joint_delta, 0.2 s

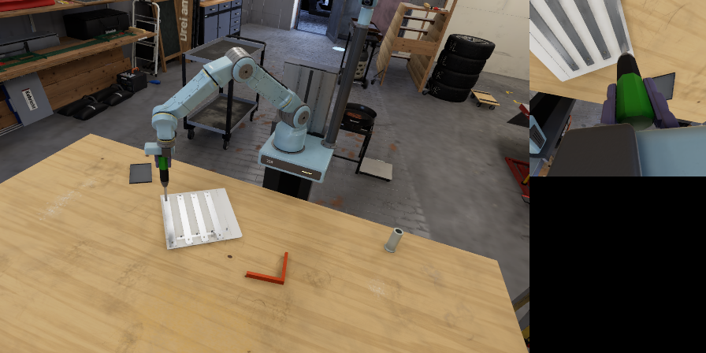R joints 31 48 -11 84 -5 58 -92, 531 -363 958, 1 0 -100, 51 -86 0, 33. Torso joints 576. Base. Camera 1406 257 1691, -79 -20 -58, -33 93 12

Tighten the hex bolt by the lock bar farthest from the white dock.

R498501497501498497504468
